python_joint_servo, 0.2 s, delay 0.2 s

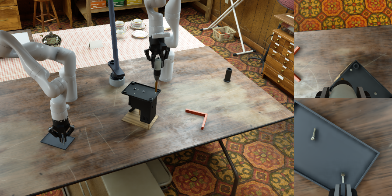R joints -57 60 -68 108 65 62 128, 463 -459 53, 0 0 -100, 23 97 0, 6. L joints 38 13 -5 81 12 73 140, 456 52 383, 30 -3 -95, -8 -100 0, 36. Camera 1738 -633 1211, -73 36 -58, 41 91 5
right.servo_j([-0.999, 1.043, -1.189, 1.892, 1.128, 1.089, 2.239])
right.gripper.move(0.006)
left.servo_j([0.658, 0.222, -0.089, 1.411, 0.216, 1.268, 2.441])
left.gripper.move(0.036)

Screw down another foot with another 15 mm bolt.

right.servo_j([-0.991, 1.062, -1.169, 1.897, 1.154, 1.072, 2.237])
right.gripper.move(0.008)
left.servo_j([0.660, 0.224, -0.091, 1.429, 0.220, 1.249, 2.432])
left.gripper.move(0.000)
